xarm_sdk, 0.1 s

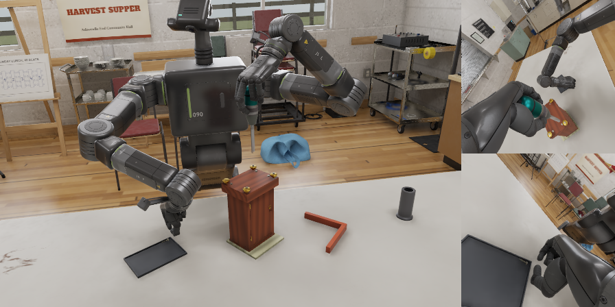R 425 -154 27, 0 0 -100, -94 -35 0, 2, tips 17 34 106, 18 60 108, 6 43 74, -10 41 66, -21 39 60. L 406 96 378, 2 -4 -100, -50 86 -5, 26, tips 15 -28 124, 23 -68 125, 6 -70 125, -10 -43 56, -21 -42 51. Base. Camera 1331 -71 654, -91 10 -40, 13 99 -5
right.set_servo_cartesian([425.4, -154.1, 26.6, 179.9, 0.0, -69.8])
right.set_gripper_position(20)
right.move_thumb(17.2, 34.2, 106.1)
right.move_index(18.4, 59.7, 107.7)
right.move_middle(6.5, 43.4, 74.1)
right.move_ring(-9.9, 40.6, 65.7)
right.move_little(-21.0, 39.1, 59.8)
left.set_servo_cartesian([405.5, 95.7, 378.4, -177.4, -0.1, -149.8])
left.set_gripper_position(232)
left.move_thumb(15.0, -27.8, 123.6)
left.move_index(23.0, -68.1, 125.1)
left.move_middle(6.2, -69.9, 125.2)
left.move_ring(-9.8, -42.6, 56.0)
left.move_little(-21.4, -41.5, 50.7)
base.move(0.0, 0.0, 0.0)

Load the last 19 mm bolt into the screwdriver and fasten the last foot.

right.set_servo_cartesian([426.4, -157.2, 19.6, 180.0, -0.5, -69.9])
right.set_gripper_position(22)
right.move_thumb(17.3, 34.0, 106.1)
right.move_index(17.6, 59.0, 107.6)
right.move_middle(6.5, 43.4, 74.2)
right.move_ring(-9.9, 40.6, 65.8)
right.move_little(-21.0, 39.1, 59.9)
left.set_servo_cartesian([405.0, 95.6, 379.4, -177.4, -0.1, -149.8])
left.set_gripper_position(103)
left.move_thumb(16.9, -54.7, 113.5)
left.move_index(21.0, -55.8, 121.7)
left.move_middle(5.8, -54.5, 119.7)
left.move_ring(-9.9, -42.1, 56.1)
left.move_little(-21.1, -41.5, 50.7)
